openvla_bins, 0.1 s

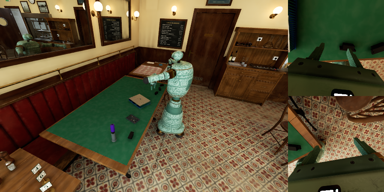R 505 -501 2426, -4 86 51, 59 -39 70, 110. L 143 -120 1900, -5 85 52, 62 -38 69, 72. Base. Camera 996, 4 -85 -52

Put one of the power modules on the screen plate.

128 128 128 128 128 128 255 144 130 133 128 126 127 168 128 128 128
